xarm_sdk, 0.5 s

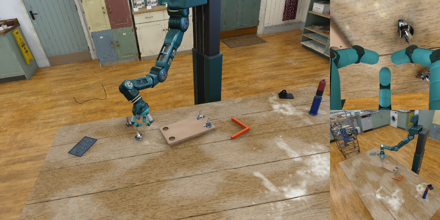R 487 295 88, 0 0 -100, 56 -83 0, 22, tips 0 -19 136, 17 10 136, -17 10 136. Base. Camera 703 1308 870, -27 -78 -56, -91 40 -11
arm.set_servo_cartesian([487.2, 295.4, 87.5, 180.0, 0.2, 34.1])
arm.set_gripper_position(126)
arm.move_thumb(0.0, -19.3, 136.4)
arm.move_index(16.6, 9.6, 136.1)
arm.move_middle(-16.7, 9.7, 136.3)
base.move(0.0, 0.0, 0.0)

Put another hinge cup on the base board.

arm.set_servo_cartesian([532.4, 289.0, 75.3, 179.8, -0.1, 36.1])
arm.move_thumb(0.0, -19.5, 136.5)
arm.move_index(16.6, 9.9, 136.1)
arm.move_middle(-16.2, 9.6, 136.2)
base.move(-0.1, 0.0, 0.0)
